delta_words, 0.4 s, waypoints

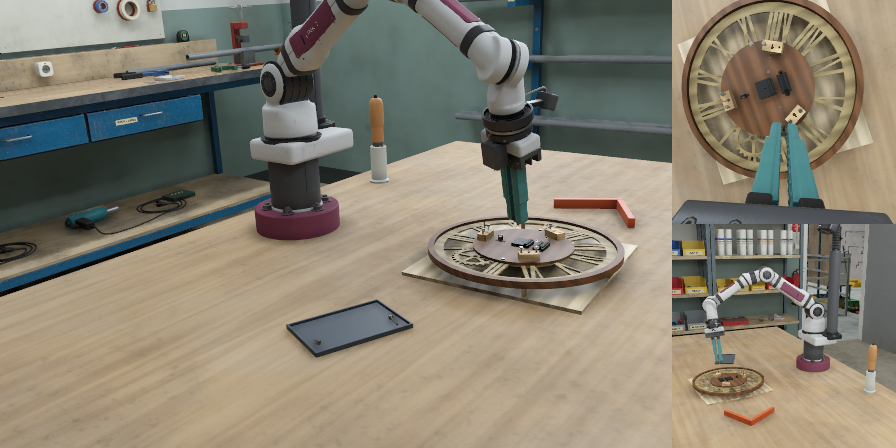R 257 320 971, 17 95 25, 49 14 -86, 6. Camera 428, -2 31 95, 100 6 0

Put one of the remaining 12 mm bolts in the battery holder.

R right 38 down 16 away 36 tipnear 16 ccw 14 tipleft 14 close 6
